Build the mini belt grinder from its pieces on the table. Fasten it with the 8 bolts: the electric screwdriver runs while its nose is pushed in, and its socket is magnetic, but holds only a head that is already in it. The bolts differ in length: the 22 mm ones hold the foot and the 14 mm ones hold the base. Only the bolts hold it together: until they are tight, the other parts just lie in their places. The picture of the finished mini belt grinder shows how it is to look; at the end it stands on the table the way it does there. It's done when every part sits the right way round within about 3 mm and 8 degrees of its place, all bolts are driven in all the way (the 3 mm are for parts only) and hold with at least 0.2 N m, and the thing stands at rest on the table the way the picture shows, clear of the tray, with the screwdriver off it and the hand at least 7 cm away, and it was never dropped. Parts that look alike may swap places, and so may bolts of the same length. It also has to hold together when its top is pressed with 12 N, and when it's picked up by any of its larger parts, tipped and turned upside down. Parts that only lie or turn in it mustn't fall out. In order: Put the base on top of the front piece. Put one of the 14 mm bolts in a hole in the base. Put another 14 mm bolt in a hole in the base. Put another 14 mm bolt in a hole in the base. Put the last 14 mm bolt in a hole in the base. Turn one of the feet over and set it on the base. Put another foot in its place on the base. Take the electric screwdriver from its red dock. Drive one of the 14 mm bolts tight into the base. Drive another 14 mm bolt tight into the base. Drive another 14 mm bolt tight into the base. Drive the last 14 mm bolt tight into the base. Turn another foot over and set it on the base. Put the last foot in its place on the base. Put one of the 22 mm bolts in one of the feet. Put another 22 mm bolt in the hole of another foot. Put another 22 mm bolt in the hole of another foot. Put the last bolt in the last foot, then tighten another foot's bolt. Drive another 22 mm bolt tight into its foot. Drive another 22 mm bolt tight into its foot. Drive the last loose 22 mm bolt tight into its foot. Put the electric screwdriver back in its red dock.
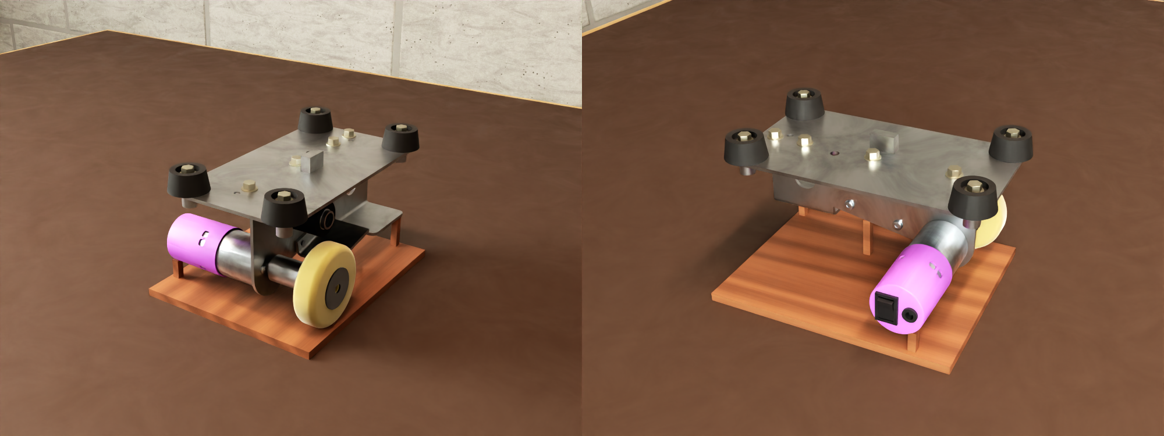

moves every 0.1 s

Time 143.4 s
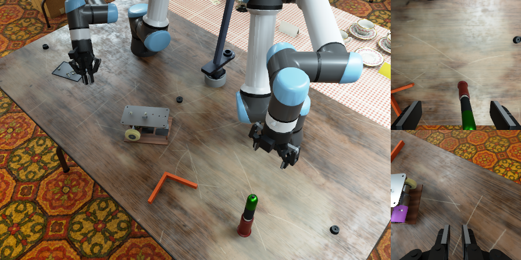C551 R394732502507583444402517512016 L555699384500600501573500431085

R460510540520515503500
R462512541520515503500
R463513541520515504500
R466514541519515505500
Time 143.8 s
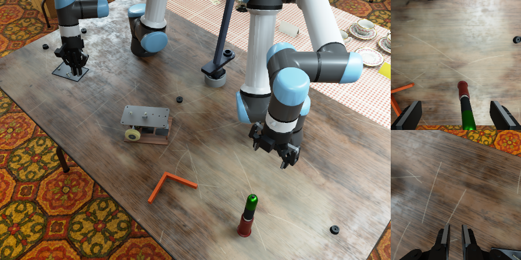C551 R377737521496595469407507536016 L555699384500600500573500431085

R468515542518516506500
R470518543516515507500
R473522542514513507500
R477526539512511507500
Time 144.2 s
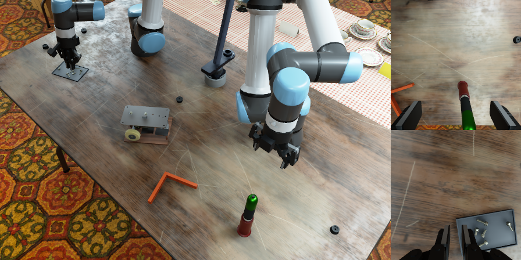C551 R365745540484599494417490555016 L555699384500600500573500431085

R481530534509508505500
R485530527506505504500
R491526515
R496523507
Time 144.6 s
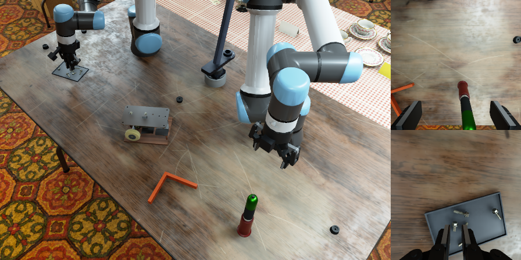C551 R359758551480598503422482560016 L555699384500600500573500431085

R498516503
R499510501501500501500
hold
hold
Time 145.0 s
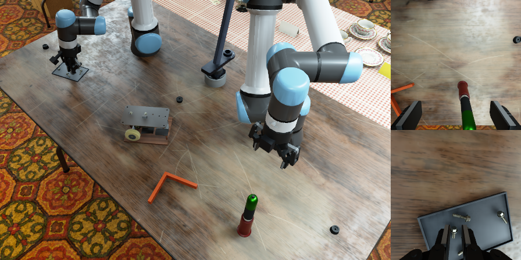C551 R359762552479598504422481559016 L555699384500600500573500431085

hold
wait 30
R500502500
R500505499
R500507499
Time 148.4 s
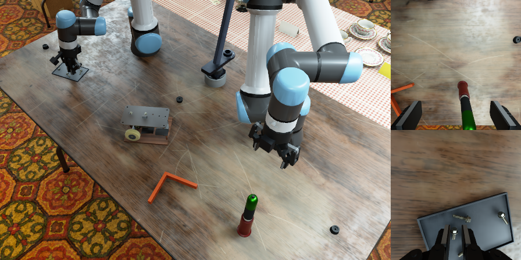C551 R358763552479598504422481559016 L555699384500600501573500431085

R501507500
R500506500
R500504500
R500502500
